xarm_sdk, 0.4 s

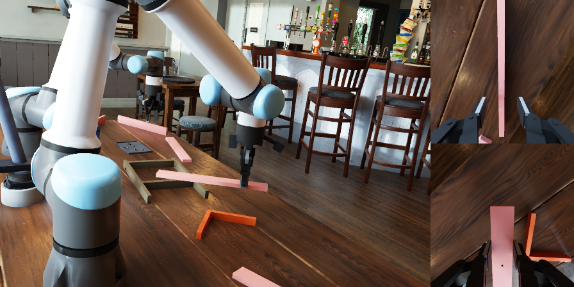R 529 -260 862, -1 -1 -100, -61 -79 1, 34. L 624 614 830, -1 0 -100, 90 43 0, 50. Camera -117 -1096 1239, 52 81 -27, 85 -52 10
right.set_servo_cartesian([529.1, -260.3, 861.5, 179.2, -0.2, -37.6])
right.set_gripper_position(338)
left.set_servo_cartesian([623.9, 614.5, 830.2, -179.8, -0.2, 115.5])
left.set_gripper_position(502)

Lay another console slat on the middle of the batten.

right.set_servo_cartesian([514.2, -212.1, 865.6, 179.5, 0.3, -55.2])
right.set_gripper_position(201)
left.set_servo_cartesian([623.8, 614.6, 830.2, -179.8, -0.2, 115.5])
